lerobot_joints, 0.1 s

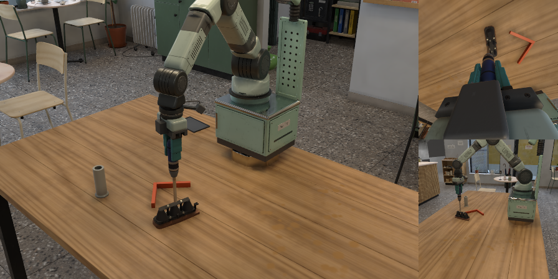R joints -14 37 0 94 -1 48 28, 512 88 245, 2 -1 -100, -24 -97 0, 31. Camera 1294 986 883, -65 -62 -45, -69 73 -1
{"j1.pos": -13.6, "j2.pos": 36.8, "j3.pos": -0.4, "j4.pos": 93.6, "j5.pos": -1.0, "j6.pos": 48.1, "j7.pos": 27.6, "grip.pos": 33}

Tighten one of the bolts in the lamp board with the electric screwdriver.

{"j1.pos": -13.8, "j2.pos": 37.7, "j3.pos": -0.3, "j4.pos": 94.5, "j5.pos": -0.9, "j6.pos": 46.4, "j7.pos": 27.8, "grip.pos": 0}
